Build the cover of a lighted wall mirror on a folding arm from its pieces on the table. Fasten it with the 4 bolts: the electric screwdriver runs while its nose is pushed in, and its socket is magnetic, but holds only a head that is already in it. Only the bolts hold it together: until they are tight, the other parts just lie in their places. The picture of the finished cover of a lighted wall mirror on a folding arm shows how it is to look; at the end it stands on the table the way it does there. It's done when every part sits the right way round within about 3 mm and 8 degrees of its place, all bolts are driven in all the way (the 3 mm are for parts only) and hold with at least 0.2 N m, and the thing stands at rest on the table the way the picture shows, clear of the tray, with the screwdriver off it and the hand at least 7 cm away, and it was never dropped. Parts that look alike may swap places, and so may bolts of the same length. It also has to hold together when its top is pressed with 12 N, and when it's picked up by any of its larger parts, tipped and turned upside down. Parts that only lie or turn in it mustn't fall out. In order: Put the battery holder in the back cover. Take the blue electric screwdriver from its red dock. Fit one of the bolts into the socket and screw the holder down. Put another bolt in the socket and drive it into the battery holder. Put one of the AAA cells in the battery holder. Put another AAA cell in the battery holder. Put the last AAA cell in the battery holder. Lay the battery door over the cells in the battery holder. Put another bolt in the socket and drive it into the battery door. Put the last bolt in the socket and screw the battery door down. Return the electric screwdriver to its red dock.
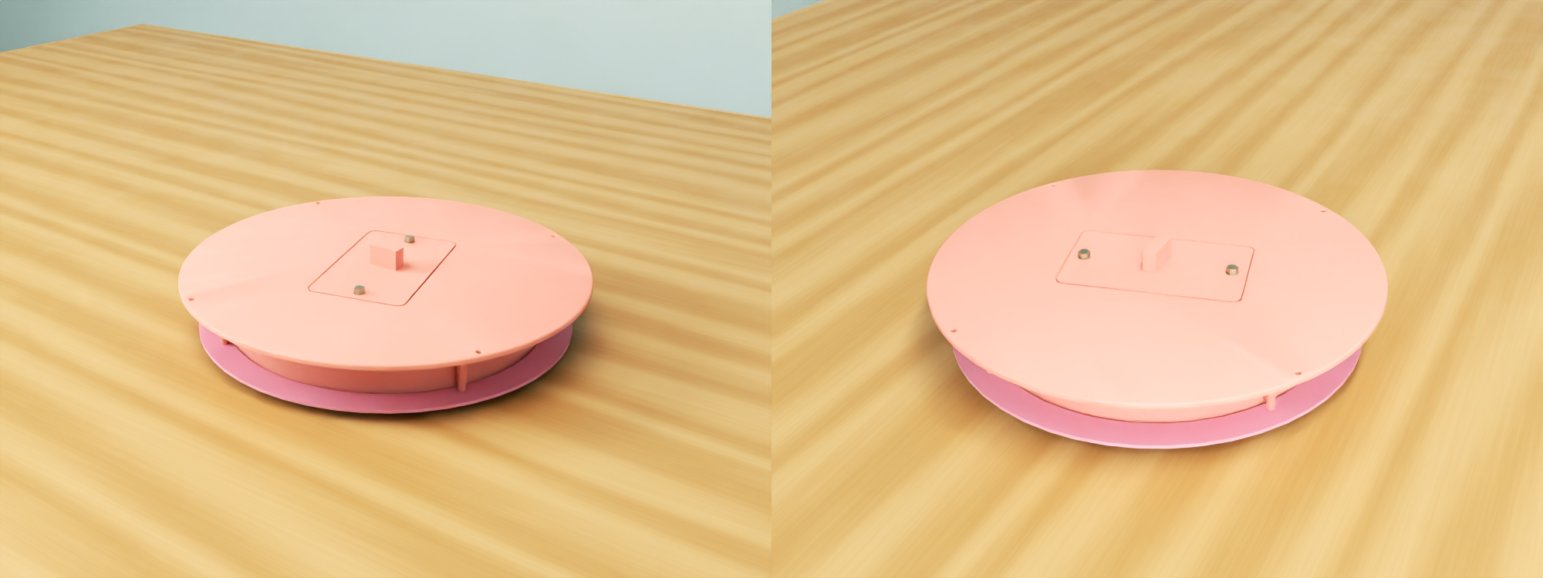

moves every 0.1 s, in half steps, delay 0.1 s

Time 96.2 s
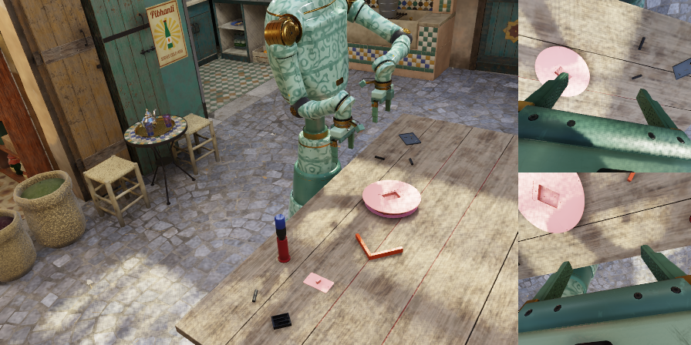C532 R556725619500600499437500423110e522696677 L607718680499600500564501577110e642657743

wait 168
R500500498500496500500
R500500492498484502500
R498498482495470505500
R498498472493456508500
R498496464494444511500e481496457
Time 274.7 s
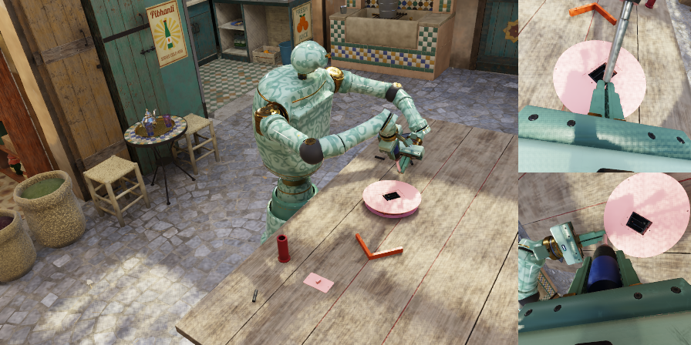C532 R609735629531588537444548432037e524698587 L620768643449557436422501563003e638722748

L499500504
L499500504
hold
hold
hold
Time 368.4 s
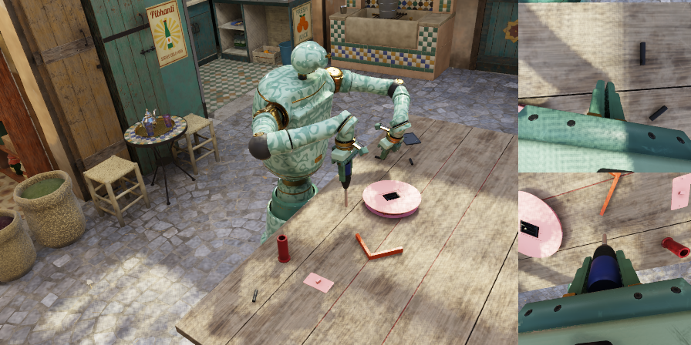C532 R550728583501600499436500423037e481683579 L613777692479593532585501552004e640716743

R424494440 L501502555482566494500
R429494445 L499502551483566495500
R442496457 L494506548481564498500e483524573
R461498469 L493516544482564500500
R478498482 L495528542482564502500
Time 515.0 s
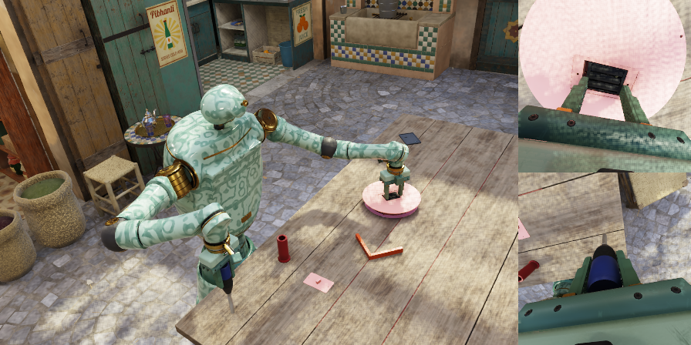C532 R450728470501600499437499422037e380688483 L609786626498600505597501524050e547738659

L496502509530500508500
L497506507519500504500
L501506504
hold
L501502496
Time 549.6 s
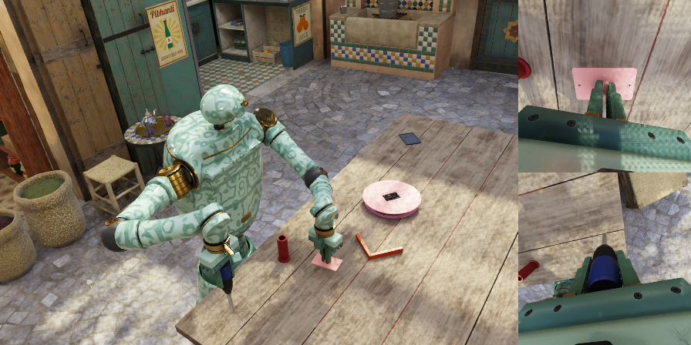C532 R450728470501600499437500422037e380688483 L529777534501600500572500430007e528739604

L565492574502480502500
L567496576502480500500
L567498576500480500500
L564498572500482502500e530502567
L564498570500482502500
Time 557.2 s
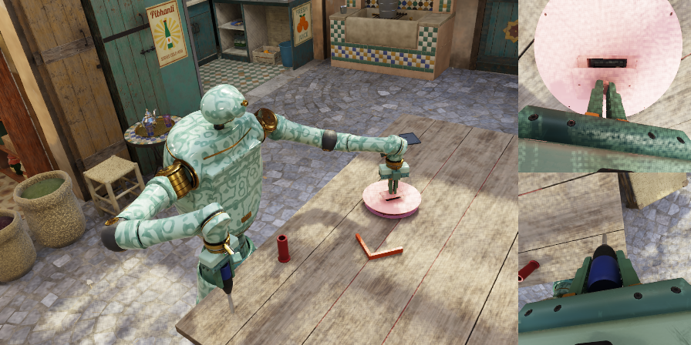C532 R450728470501600499437500422037e380688483 L608780625498600496600502500007e548734666

L499514513
L499510506
L501506504
L498504502
hold
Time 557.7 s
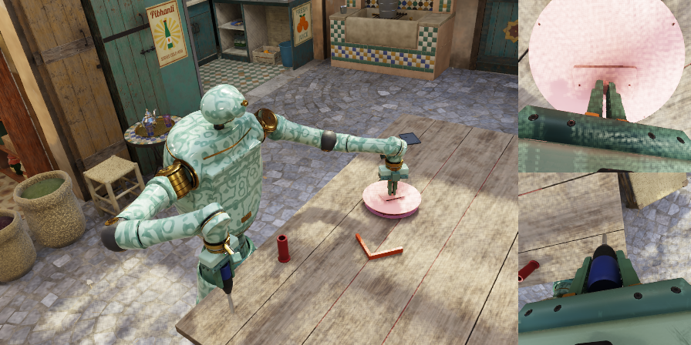C532 R450728470501600499437499422037e380688483 L608784627497600495600503500007e547735668

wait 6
L500500500
L500502498
hold
L500504500
hold
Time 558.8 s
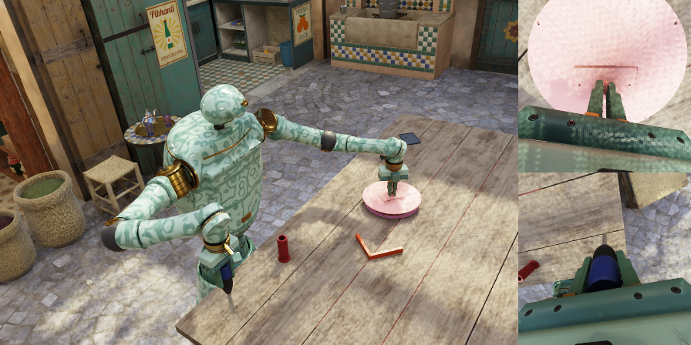C532 R450728470501600499437499422037e380688483 L608784627497600495600503500007e547735668

L500502502
L500502502
L498498500
L498498500
hold
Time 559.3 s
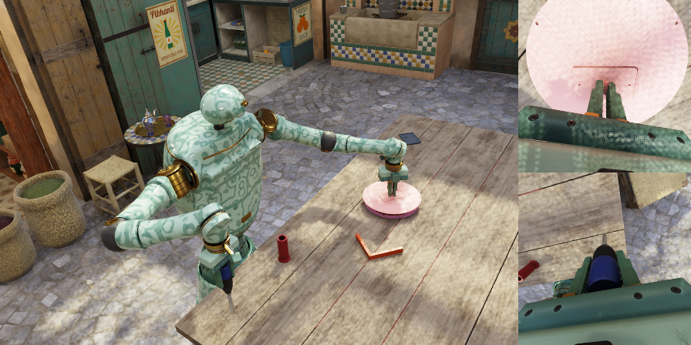C532 R450728470501600499437500422037e380688483 L608785627497600495600503500007e547735668

hold
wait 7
L498500502
L499500504
hold
L501500504502500500500
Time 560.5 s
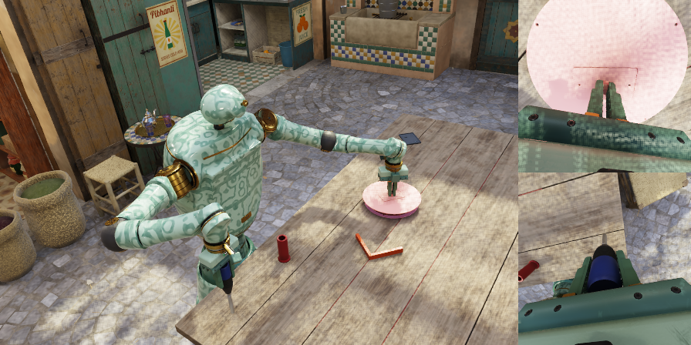C532 R450728470501600499437500422037e380688483 L608785627497600495600503500007e547735668

L501502504504500497500
L500502502505500497500
L498502502506500499500
L498504502506500499500
hold
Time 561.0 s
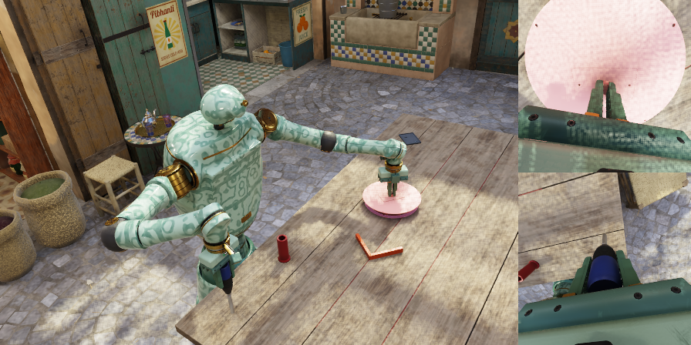C532 R450728470501600499437499422037e380688483 L608785628498600499600502500007e547735667

L498504502
hold
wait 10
L498504502500500500527
hold
L498500502
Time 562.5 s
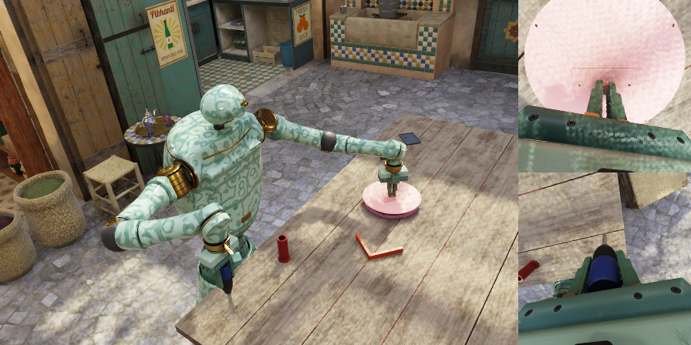C532 R450728470501600499437500422037e380688483 L608786628499600500600501500021e547735667

hold
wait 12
L500500500
L500502500
L500504500
hold
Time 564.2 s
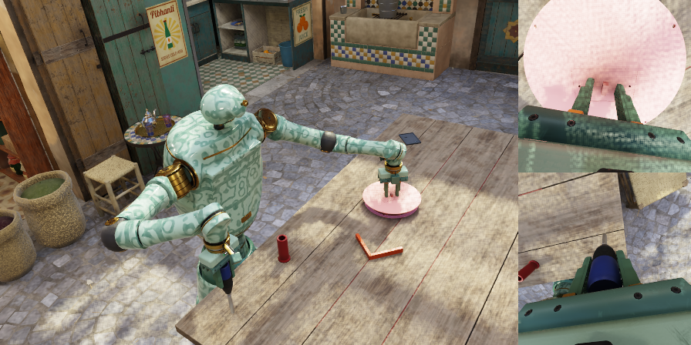C532 R450728470501600499437499422037e380688483 L608786628499600500600501500034e547736667

L498506500
L498508500
L500500500
hold
hold
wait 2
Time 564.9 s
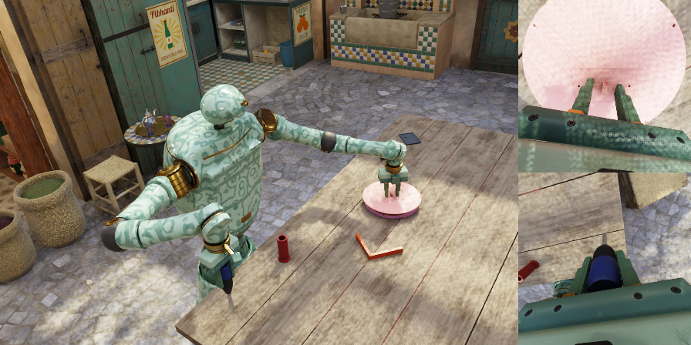C532 R450728470501600499437500422037e380688483 L608786628499600500600501500034e547736667

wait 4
L498500500
L498496500
L498488500
L499476496
L500468492
L499462486
L498462482
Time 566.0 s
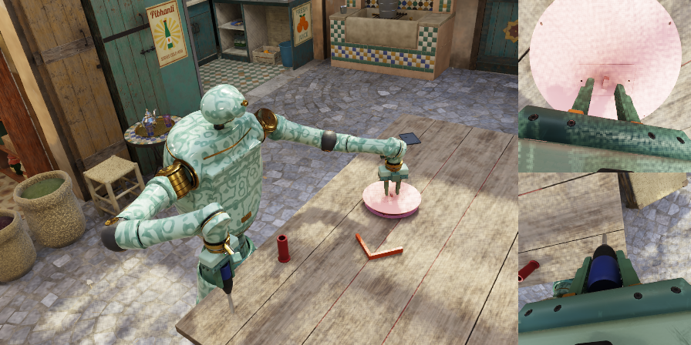C532 R450728470501600499437499422037e380688483 L608782627499600500600501500034e548734667

L498472482
L499482486
L501490494
hold
hold
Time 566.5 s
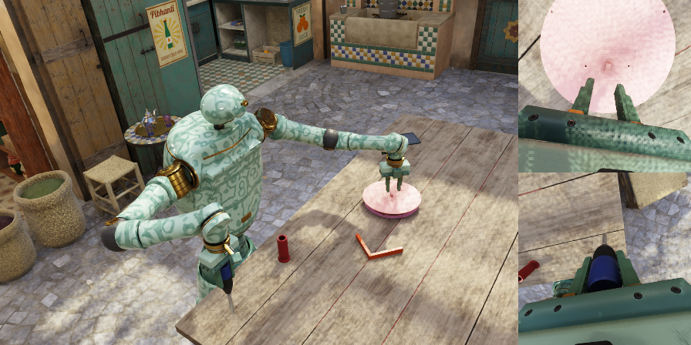C532 R450728470501600499437499422037e380688483 L608775623499600500600501500034e550732665

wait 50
R500494502 L495500505500504500500
R503492505 L491500514500512500500
R513490512502500498500 L481500526500524500476
R525490523505500497500 L474502540500536500500
R542490536507500494500 L464504554500548500500
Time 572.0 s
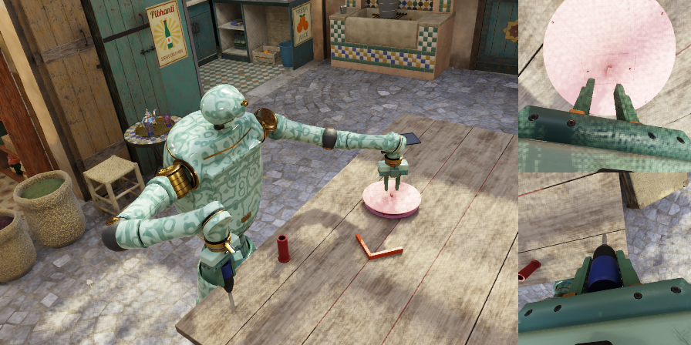C532 R451727471501600499437500422037e381688483 L606776626499600500600501491017e548732669

R563490548509500492500 L459502566500558500500
R577490557510500490500 L454502575500566500500
R580492561512500489500 L451504578500568500500e458488584
R581496563514500489500 L454504571500562500500
R583498564514500489500 L459502558502554502500
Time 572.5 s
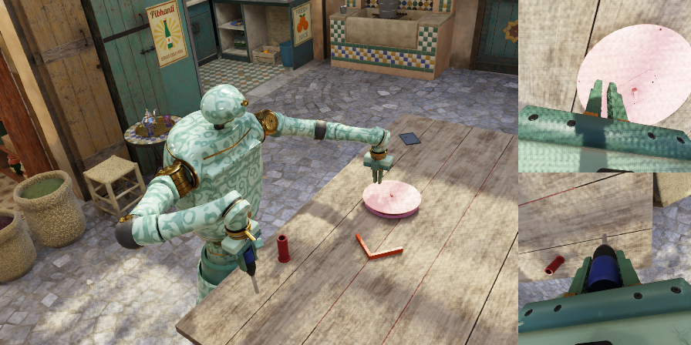C532 R468725484508599508438511423037e393685480 L595777643501600501580500440010e539731690

R583498562512500489500 L468500543502542502500
R580498559512500489500 L478502529500530502500
R578496559512500487500 L485500517500518500500
R577494566512500487500 L493498508500506500500
R580492567512500489500
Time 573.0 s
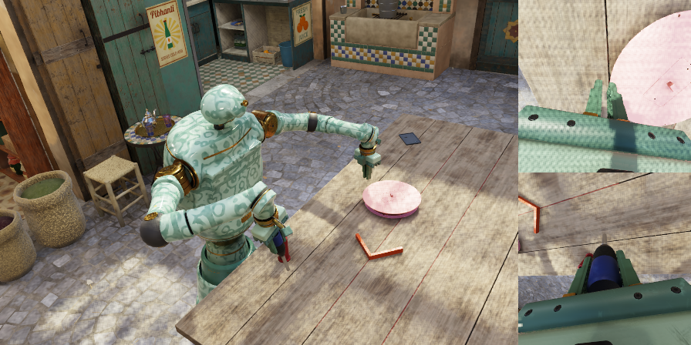C532 R490726500517596520439526425037e411685480 L587777653501600501554500416010e533726702

R583494566514500489500
R585494564514502487500
R585494562512502487500
R576492558512500489500
R564494550510500490500
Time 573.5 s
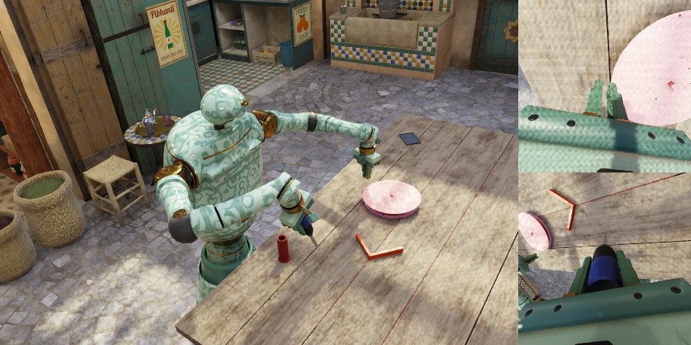C532 R513725518526591531442541429037e430686484 L587777653501600502554501416010e533726702

R549496537509500492500
R534498524505500495500
R521496514503500495500
hold
hold
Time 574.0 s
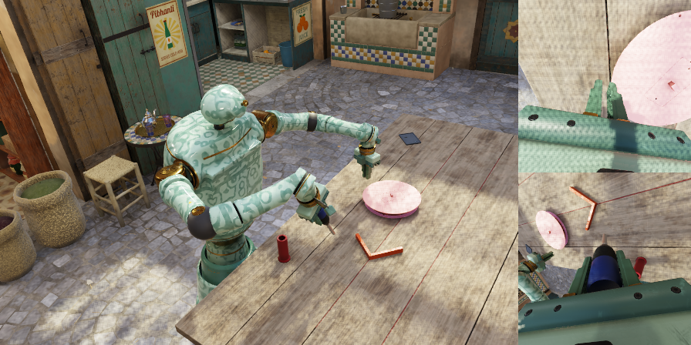C532 R525725527531588537445548432037e440689488 L587777653501600502554501416010e533726702

hold
hold
hold
B500501500
B500505500
B500510500
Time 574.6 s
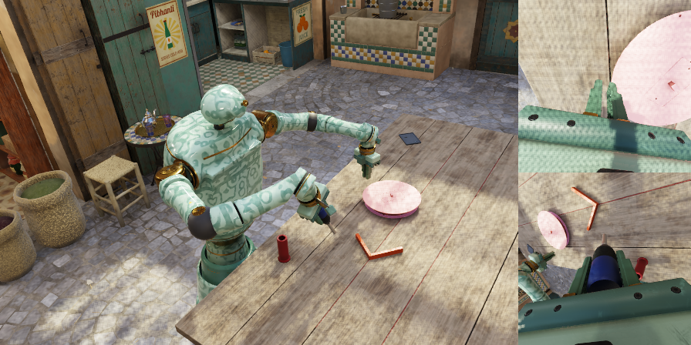C532 R525725527531587537445549432037e440689488 L587777653501600502554501416010e533726702

B500516500
B500521500
R500498502 B500526500
B500532500
B500537501
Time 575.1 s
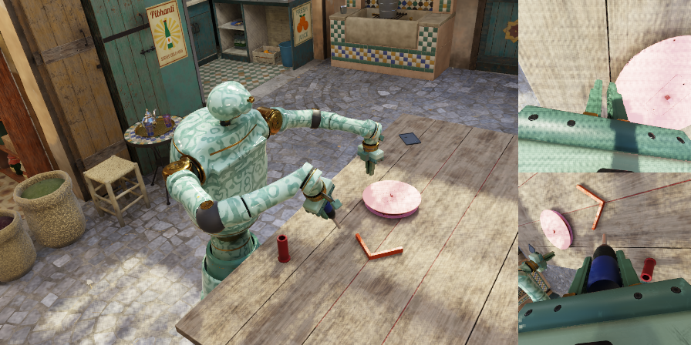C532 R531725534531587537445549432037e446689495 L593777661501600502554501416010e539726709

B500541501
B500545500
B500548500
B500551501
B500554501
